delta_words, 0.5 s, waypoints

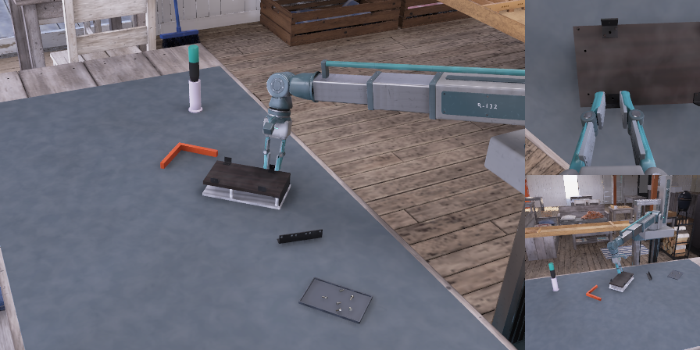R 50 1023 1673, -10 95 -29, -96 -2 28, 20. Base. Camera 1097, 1 54 84, 100 -2 0

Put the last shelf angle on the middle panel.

R down 2 away 1 tipaway 0 close 9 B500500500
